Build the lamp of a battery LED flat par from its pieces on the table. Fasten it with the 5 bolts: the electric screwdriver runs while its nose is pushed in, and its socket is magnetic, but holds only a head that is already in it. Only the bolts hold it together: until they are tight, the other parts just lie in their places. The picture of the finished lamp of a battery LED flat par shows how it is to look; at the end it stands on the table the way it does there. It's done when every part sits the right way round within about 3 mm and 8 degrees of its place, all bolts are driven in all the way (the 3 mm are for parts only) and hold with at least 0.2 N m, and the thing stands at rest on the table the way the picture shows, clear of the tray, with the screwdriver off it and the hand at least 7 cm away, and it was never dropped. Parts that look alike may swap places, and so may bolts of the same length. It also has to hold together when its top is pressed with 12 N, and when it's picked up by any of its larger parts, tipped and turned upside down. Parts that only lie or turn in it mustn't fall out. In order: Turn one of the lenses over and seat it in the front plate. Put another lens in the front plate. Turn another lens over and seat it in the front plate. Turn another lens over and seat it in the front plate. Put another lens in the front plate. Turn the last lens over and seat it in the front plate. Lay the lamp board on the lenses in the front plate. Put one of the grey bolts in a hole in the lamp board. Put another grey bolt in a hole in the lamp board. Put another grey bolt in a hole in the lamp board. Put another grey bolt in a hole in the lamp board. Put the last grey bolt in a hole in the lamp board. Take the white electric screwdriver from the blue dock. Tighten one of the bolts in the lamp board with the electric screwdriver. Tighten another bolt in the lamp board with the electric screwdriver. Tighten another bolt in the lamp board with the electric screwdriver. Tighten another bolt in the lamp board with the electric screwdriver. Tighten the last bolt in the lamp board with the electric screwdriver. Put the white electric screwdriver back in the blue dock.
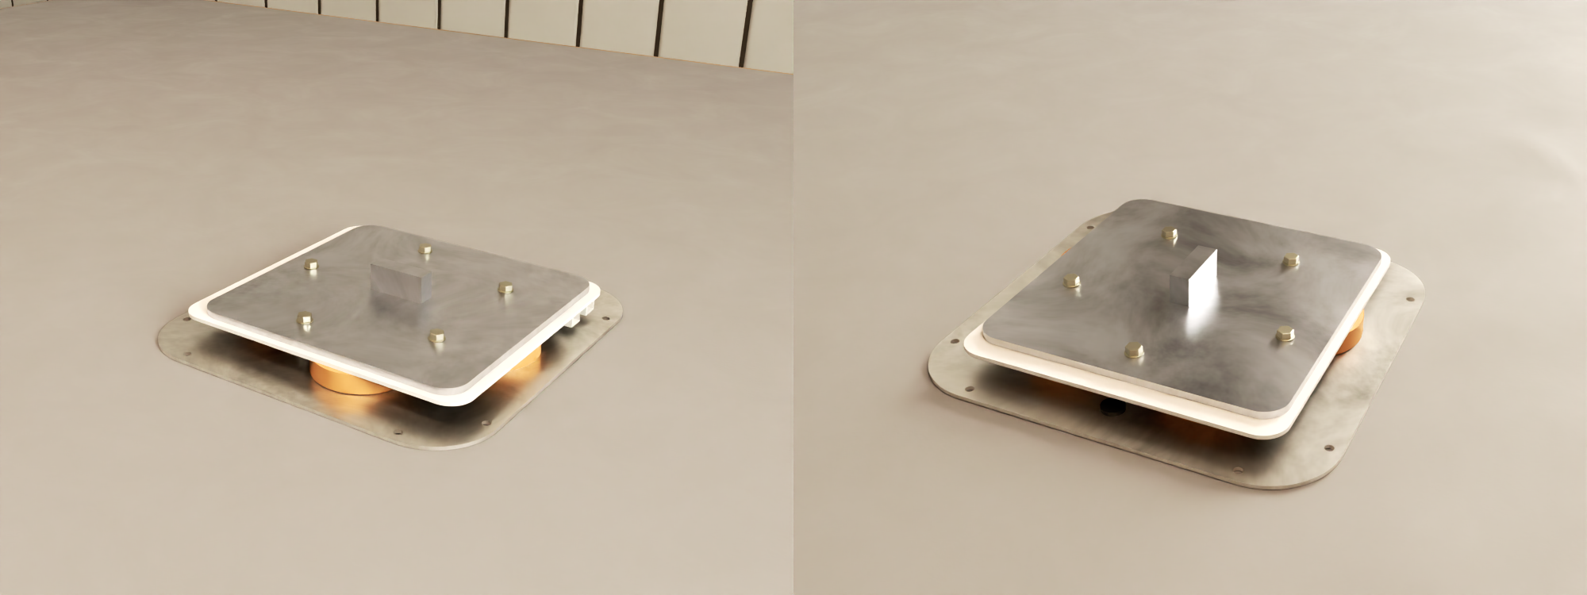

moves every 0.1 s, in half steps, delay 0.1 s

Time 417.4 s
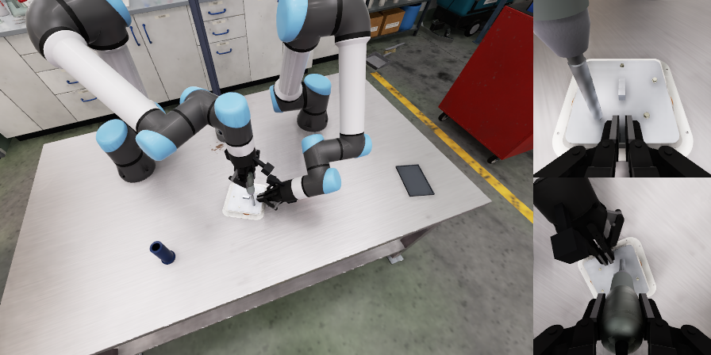C555 R478662361503600501448502415034 L486700367419557514517501599006

R499512502
hold
hold
R500514500
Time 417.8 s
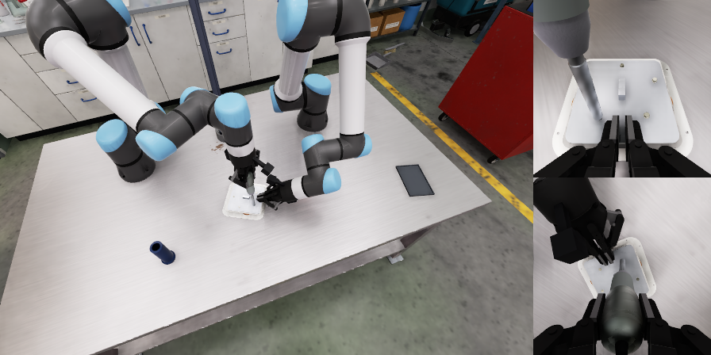C555 R478662361503600501448502415034 L486700367419557514517501599006

hold
R499512502
R499512502
hold
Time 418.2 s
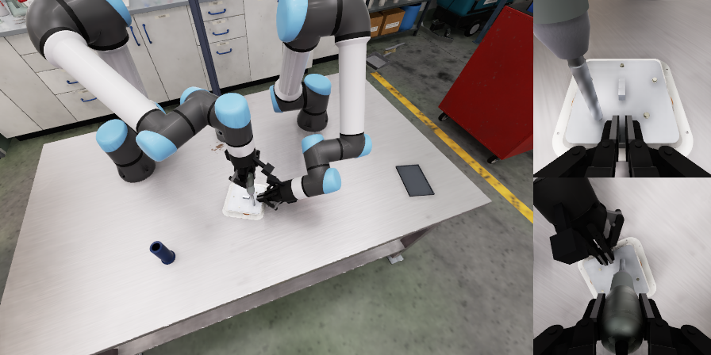C555 R478662361503600501448502415034 L486700367419557514517501599006

hold
hold
R499514502
hold
